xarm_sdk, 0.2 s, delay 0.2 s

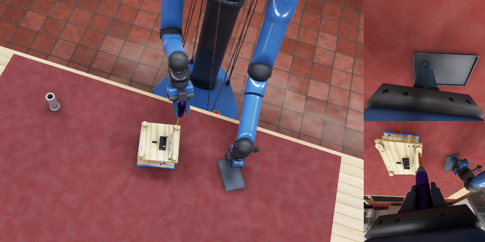R 527 -22 315, 43 26 -87, -50 87 2, 34. L 558 252 15, 1 -3 -100, 93 38 0, 2. Base. Camera 1170 51 1660, -41 -4 -91, -29 95 9
right.set_servo_cartesian([527.4, -22.4, 315.0, 178.9, 30.0, -150.7])
right.set_gripper_position(304)
left.set_servo_cartesian([558.1, 252.4, 15.4, -179.8, 1.8, 112.3])
left.set_gripper_position(15)
base.move(0.0, 0.0, 0.0)

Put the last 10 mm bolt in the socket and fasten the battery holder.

right.set_servo_cartesian([527.1, -22.5, 315.6, 178.9, 30.0, -150.7])
right.set_gripper_position(213)
left.set_servo_cartesian([557.6, 252.6, 20.2, -179.8, 1.8, 112.3])
left.set_gripper_position(0)
base.move(0.0, 0.1, 0.0)
